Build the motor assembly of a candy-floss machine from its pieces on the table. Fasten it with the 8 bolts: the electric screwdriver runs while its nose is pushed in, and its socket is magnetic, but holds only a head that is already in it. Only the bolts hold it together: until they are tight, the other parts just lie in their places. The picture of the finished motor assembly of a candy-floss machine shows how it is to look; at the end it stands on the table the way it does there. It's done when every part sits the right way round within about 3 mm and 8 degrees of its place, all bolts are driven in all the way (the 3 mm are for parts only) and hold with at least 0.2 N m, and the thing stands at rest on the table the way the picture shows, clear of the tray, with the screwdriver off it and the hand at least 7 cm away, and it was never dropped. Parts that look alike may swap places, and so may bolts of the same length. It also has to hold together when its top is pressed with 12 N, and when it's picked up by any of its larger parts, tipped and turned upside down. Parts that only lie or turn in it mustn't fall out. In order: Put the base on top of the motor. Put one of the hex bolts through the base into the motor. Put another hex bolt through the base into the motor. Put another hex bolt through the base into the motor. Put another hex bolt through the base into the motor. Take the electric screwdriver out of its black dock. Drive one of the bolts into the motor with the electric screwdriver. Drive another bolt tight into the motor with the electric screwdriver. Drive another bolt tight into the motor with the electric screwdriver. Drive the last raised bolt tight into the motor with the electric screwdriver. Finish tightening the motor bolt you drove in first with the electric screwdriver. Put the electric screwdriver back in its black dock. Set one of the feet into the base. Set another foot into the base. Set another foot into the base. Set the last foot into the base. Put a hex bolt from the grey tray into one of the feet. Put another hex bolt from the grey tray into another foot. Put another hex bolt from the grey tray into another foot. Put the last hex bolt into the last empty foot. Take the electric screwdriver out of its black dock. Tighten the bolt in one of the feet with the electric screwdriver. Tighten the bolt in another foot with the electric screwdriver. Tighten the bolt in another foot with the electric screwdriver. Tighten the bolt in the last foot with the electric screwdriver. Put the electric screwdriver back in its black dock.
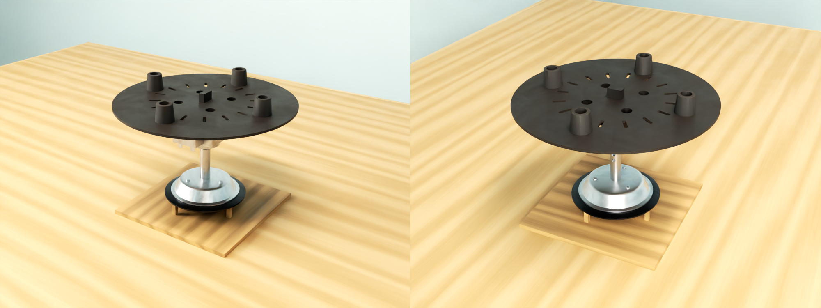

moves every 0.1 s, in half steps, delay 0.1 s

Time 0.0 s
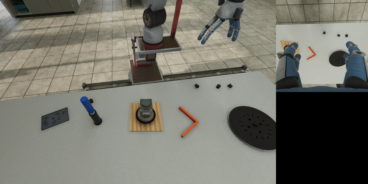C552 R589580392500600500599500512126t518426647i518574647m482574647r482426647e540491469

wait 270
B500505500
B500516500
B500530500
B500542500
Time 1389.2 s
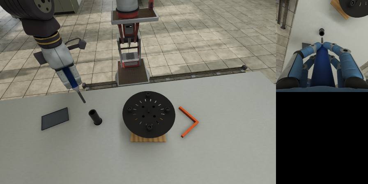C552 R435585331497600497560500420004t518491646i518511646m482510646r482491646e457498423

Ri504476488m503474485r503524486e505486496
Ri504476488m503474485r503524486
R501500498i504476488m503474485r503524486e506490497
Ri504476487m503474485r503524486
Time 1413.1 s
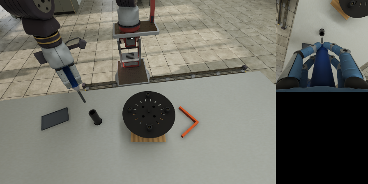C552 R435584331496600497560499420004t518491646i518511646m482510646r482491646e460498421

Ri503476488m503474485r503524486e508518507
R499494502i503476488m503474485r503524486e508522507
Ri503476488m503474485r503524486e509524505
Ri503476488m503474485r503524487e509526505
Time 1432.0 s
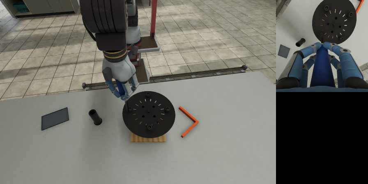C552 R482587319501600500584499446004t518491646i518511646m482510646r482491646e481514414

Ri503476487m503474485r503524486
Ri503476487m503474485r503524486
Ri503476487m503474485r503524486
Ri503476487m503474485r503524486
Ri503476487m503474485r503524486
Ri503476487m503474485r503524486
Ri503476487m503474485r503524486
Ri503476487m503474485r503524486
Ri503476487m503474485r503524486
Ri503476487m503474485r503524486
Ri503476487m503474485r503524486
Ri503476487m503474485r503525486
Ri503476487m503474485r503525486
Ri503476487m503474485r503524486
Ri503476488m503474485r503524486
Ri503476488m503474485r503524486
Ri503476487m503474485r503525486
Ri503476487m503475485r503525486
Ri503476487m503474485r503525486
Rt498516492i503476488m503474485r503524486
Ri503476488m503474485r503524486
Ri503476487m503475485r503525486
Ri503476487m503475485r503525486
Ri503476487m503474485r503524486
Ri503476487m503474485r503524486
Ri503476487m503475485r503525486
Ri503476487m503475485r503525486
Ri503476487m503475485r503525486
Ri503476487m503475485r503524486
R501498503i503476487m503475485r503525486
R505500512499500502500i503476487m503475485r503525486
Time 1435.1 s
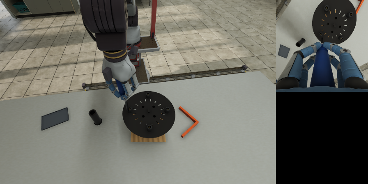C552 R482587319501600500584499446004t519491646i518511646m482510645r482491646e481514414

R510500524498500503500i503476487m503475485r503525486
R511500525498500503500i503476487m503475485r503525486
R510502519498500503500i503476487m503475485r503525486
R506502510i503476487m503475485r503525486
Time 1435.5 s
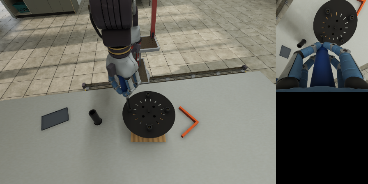C552 R484588324499600498584500446004t519491646i518511646m482510645r482491646e482510419

Ri503476487m503475485r503525486
Ri503476487m503475485r503525486
Ri503476487m503475485r503525486
Ri503476488m503475486r503525486
Ri503476488m503475486r503525486
Ri503476488m503475486r503525486
Ri503476487m503475485r503525486
Ri503476487m503475485r503525486
Ri503476488m503475486r503525486
Ri503476488m503475486r503525486
Ri503476488m503475486r503525486
Ri503476487m503475485r503525486
Ri503476487m503475485r503525486
Ri504476488m503475486r503525486
Ri504476488m503475486r503525486
Ri504476488m503475486r503525486
Ri504476488m503475486r503525486
Ri504476488m503475486r503525486
Ri504476488m503475486r503525486
Ri504476487m503475485r503525486
Ri504476487m503475485r504525486
Ri504476488m503475486r504525486
Ri504476488m504475486r504525486
Ri504476488m504475486r504525486
Ri504476488m504475486r504525486
Ri504476488m504475486r504525486
Ri504476488m504475486r504525486
Ri504476487m504475485r504525485
Ri504476487m504475485r504525485
Ri504476488m504475486r504525486
Ri504476488m504475486r504525486
Ri504476488m504475486r504525486
Ri504476487m504475485r504525485
Ri504476487m504475485r504525485
Ri504476488m504475486r504525486
Ri504476488m504475486r504525486
Ri504476488m504475486r504525486
Ri504476487m504475485r504525485
Ri504476487m504475485r504525485
Ri504476488m504475486r504525486
Ri504476488m504475486r504525486
Ri504476488m504475486r504525486
Ri504476487m504475485r504525485
Ri504476487m504475485r504525485
Rt497516492i504476487m504475486r504525486
Ri504476487m504475486r504525486
Ri504476488m504475486r504525486
Ri504476488m504475486r504525486
Ri504476487m504475485r504525485
Ri504476487m504475485r504525485
Ri504476487m504475486r504525486
Ri504476487m504475486r504525486
Ri504476488m504475486r504525486
Ri504476488m504475486r504525486
Ri504476487m504475486r504525486
Ri504476487m504475486r504525486
Ri504476487m504475486r504525486
Ri504476487m504475486r504525486
Ri504476487m504475486r504525486
Ri504476487m504475486r504525486
Ri504476487m504475486r504525486
Ri504476487m504475486r504525486
Ri504476487m504475486r504525486
Ri504476487m504475486r504525486
Ri504476487m504475486r504525486
Ri504476487m504475486r504525486
Ri504476487m504475486r504525486
Ri504476487m504475486r504525486
Ri504476487m504475486r504525486
Ri504476487m504475486r504525486
Ri504476487m504475486r504525486
Ri504476487m504475486r504525486
Ri504476487m504475486r504525486
Ri504476487m504475486r504525486
Ri504476487m504475486r504525486
Ri504476487m504475486r504525486
Ri504476487m504475486r504525486
Ri504476487m504475486r504525486
Ri504476487m504475486r504525486
Ri504476487m504475486r504525486
Ri504476487m504475486r504525486
Ri504476487m504475486r504525486
Ri504476487m504475486r504525486
Ri504476487m504475486r504525486
Ri504476487m504475486r504525486
Ri504476487m504475486r504525486
Ri504476487m504475486r504525486
R498500499i504476487m504475486r504525486
R497504498501500498500i504476487m504475486r504525486
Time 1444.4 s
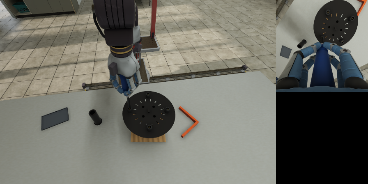C552 R485588324498600498584500446004t518491646i518511646m482510646r482491646e483509419

R495508497502500497500i504476487m504475486r504525486
R497508498i504476487m504475486r504525486
R500506500i504476487m504475486r504525486
R499502502i504476487m504475486r504525486
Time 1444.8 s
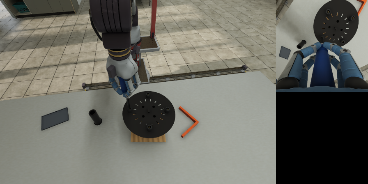C552 R484590324500600499584500445004t518491646i518511646m482510646r482491646e482510418

R500502500i504476487m504475486r504525486
R500502500i504476487m504475486r504525486
R500504500i504476487m504475486r504525486
R500504500i504476487m504475486r504525486
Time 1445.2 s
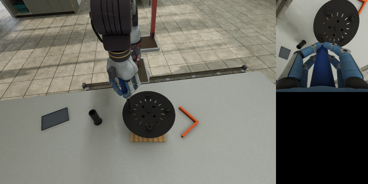C552 R484591324500600499584499446004t518491646i518511646m482510646r482491646e482510418

R500498500i504475487m504475486r504525486
Ri504476487m504475486r504525486
Ri504476487m504475486r504525486
Ri504476487m504475486r504525486
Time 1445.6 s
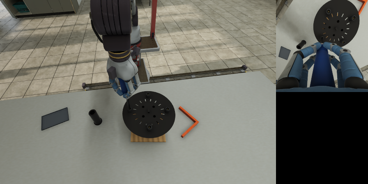C552 R484591324500600499584499446004t518491646i518511646m482510646r482491646e482510418

Ri504476487m504475486r504525486
Ri504476487m504475486r504525486
Ri504476487m504475486r504525486
Ri504476487m504475486r504525486
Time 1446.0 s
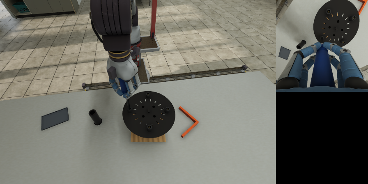C552 R484591324500600499584499446004t518491646i518511646m482510646r482491646e482510418

Ri504476487m504475486r504525486
Ri504476487m504475486r504525486
Ri504476487m504475486r504525486
R500500500i504476487m504475486r504525486
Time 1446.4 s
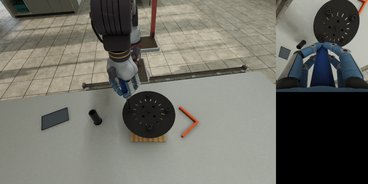C552 R484591324500600499584499446004t518491646i518511646m482510646r482491646e482510418

Ri504476487m504475486r504525486
R502502501i504476487m504475486r504525486
Ri504476487m504475486r504525486
R501500503i504476487m504475486r504525486
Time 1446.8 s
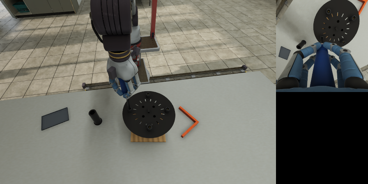C552 R484591324500600499584499446004t518491646i518511646m482510646r482491646e482510418

R499500502i504476487m504475486r504525486
R498500499i504476487m504475486r504525486
R497500498i504476487m504475486r504525486
Ri504476487m504475486r504525486
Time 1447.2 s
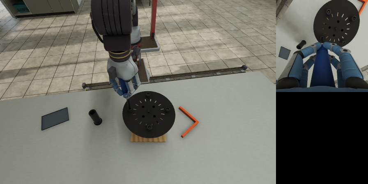C552 R484591324500600499584499446004t518491646i518511646m482510646r482491646e482510418

R499500497i504475487m504475486r504525486
R502500497i504475487m504475486r504525486
R503500499i504476487m504475486r504525486
Ri504476487m504475486r504525486
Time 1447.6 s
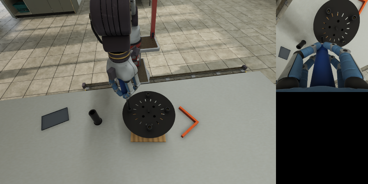C552 R484591324500600499584499446004t518491646i518511646m482510646r482491646e482511417

Ri504476487m504475486r504525486
R501500503i504476487m504475486r504525486
Ri504476487m504475486r504525486
Ri504476487m504475486r504525486
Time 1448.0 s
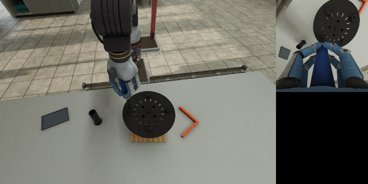C552 R484591324500600499584499446004t518491646i518511646m482510646r482491646e482510418

Ri504476487m504475486r504525486
Ri504476487m504475486r504525486
Ri504476487m504475486r504525486
Ri504476487m504475486r504525486
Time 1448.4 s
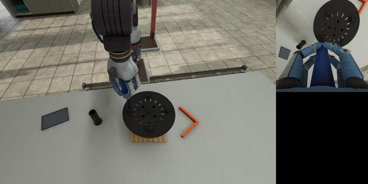C552 R484591324500600499584499446004t518491646i518511646m482510646r482491646e482510418

Ri504476487m504475486r504525486
Ri504476487m504475486r504525486
Ri504476487m504475486r504525485
Ri504476487m504475486r504525485
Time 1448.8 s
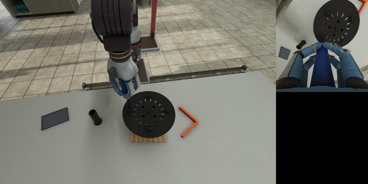C552 R484591324500600499584499446004t518491646i518511646m482510646r482491646e482510418

Ri504476487m504475486r504525485
Ri504476487m504475486r504525486
Ri504476487m504475486r504525486
R500500500500508500500i504476487m504475486r504525486
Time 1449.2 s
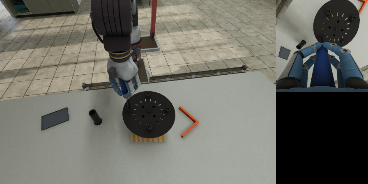C552 R484591324500600499584499446004t518491646i518511646m482510646r482491646e482510418

R501500498500522500500i504476487m504475486r504525485
R503500499500534500500i504476487m504475486r504525485
R502500501500538500500i504476487m504475486r504525485
R500500504502538501500i504476487m504475486r504525486
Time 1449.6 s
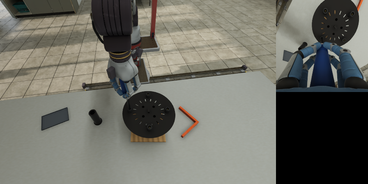C552 R484591324500600499573499431004t518491646i518511646m482510646r482491646e482510418

R498498503502536501500i504476487m504475486r504525486
R497498501500536500500i504476487m504475486r504525485
R497498498500536500500i504476487m504475486r504525485
R497500496500536500500i504476487m504475486r504525485
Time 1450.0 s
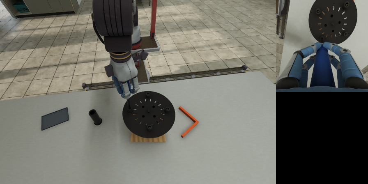C552 R484591324499600500551500414004t518491646i518511646m482510646r482491646e482511417

R500500496502536501500i504476487m504475486r504525485
R501502498502538501500i504476487m504475486r504525485
R503502499500538500500i504476487m504475486r504525485
R503502499500536500500i504476487m504475486r504525486
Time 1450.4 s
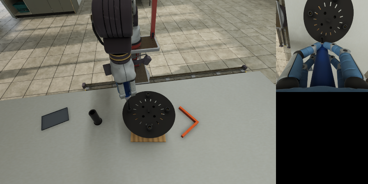C552 R484591324499600501525501403004t518491646i518511646m482510646r482491646e482512416

R503502502502536501500i504476487m504475486r504525485
R501502503502536501500i504476487m504475486r504525485
R499500502500536500500i504475487m504475486r504525486
R498500499500528500500i504476487m504475486r504525486
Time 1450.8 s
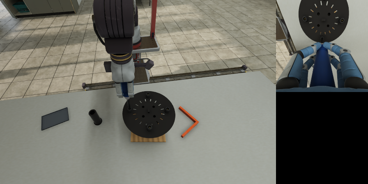C552 R484591324499600502498502400004t518491646i518511646m482510646r482491646e482512416

R500500500500514500500i504476487m504475486r504525485
Ri504476487m504475486r504525485
Ri504476487m504475486r504525485
Ri504476487m504475486r504525486
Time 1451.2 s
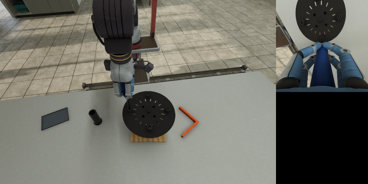C552 R484591324499600502488502401004t518491646i518511646m482510646r482491646e482512416

Ri504476487m504475486r504525485
Ri504476487m504475486r504525485
Ri504476487m504475486r504525485
Ri504476487m504475486r504525485
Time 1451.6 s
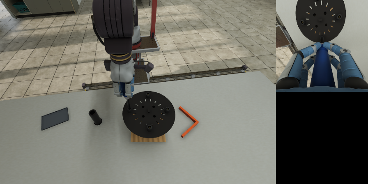C552 R484591324499600502488502401004t518491646i518511646m482510646r482491646e482512416

Ri504476487m504475486r504525485
Ri504476487m504475486r504525485
Ri504476487m504475486r504525485
Ri504476487m504475486r504525486
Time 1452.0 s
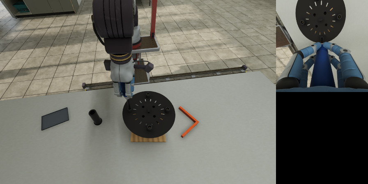C552 R484591324499600502488502401004t518491646i518511646m482510646r482491646e482512416

Ri504476487m504475486r504525486
Ri504476487m504475486r504525485
Ri504476487m504475486r504525485
Ri504476487m504475486r504525485
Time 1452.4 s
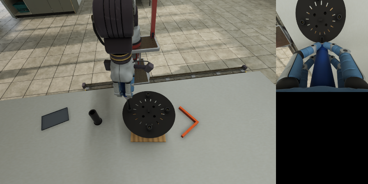C552 R484591324499600502488502401004t518491646i518511646m482510646r482491646e482512416

Ri504476487m504475486r504525486
Ri504476487m504475486r504525486
Ri504475487m504475486r504525486
Ri504475487m504475486r504525485
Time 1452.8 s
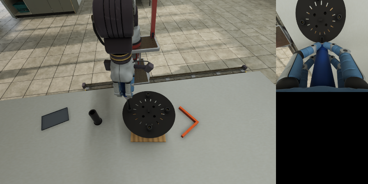C552 R484591324499600502488502401004t518491646i518511646m482510646r482491646e482512416

Ri504476487m504475486r504525485
Ri504476487m504475486r504525486
Ri504476487m504475486r504525486
Ri504475487m504475486r504525486
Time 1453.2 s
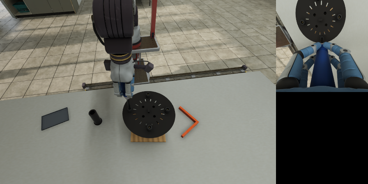C552 R484591324499600502488502401004t518491646i518511646m482510646r482491646e482512416

Ri504475487m504475486r504525486
Ri504476487m504475486r504525486
Ri504476487m504475486r504525486
Ri504476487m504475486r504525486
